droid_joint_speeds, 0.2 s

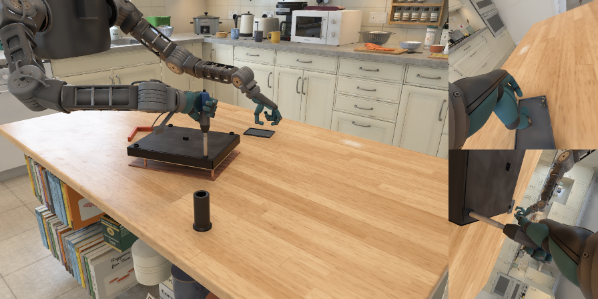R joints 46 32 -40 65 -65 50 27, 727 -161 204, 87 38 -32, -42 91 -3, 0, tips 65 97 78, 21 33 77, 5 29 62, -11 31 65. L joints 42 23 -36 59 19 -55 46, 717 282 33, 5 -13 -99, -93 -36 0, 16, tips 17 -25 106, 17 -68 108, 7 -44 74, -10 -40 66. Torso joints 361. Base. Camera 1170 -1088 521, -40 84 -38, 90 43 -1

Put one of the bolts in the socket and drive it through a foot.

[-0.01, 0.00, -0.01, 0.03, -0.01, -0.03, 0.02, 1.00, 0.000, 0.000, 0.000, 0.000, 0.000, 0.000, 0.000, 0.000, 0.000, 0.000, 0.000, 0.000, 0.00, 0.00, 0.00, 0.00, 0.00, 0.00, 0.00, 0.83, 0.000, 0.000, 0.000, 0.000, 0.000, 0.000, 0.000, 0.000, 0.000, 0.000, 0.000, 0.000, 0.000, 0.000, 0.000, 0.00]
